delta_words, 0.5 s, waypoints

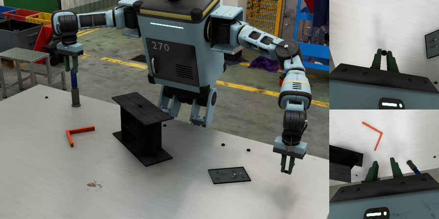R -407 670 1838, 0 100 0, -87 0 50, 34. L 470 912 1413, 0 100 0, -87 0 50, 16. Base. Camera 966, 0 42 91, 100 -1 0

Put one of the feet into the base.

R right 0 L left 167 up 91 away 43 tipaway 0 close 3
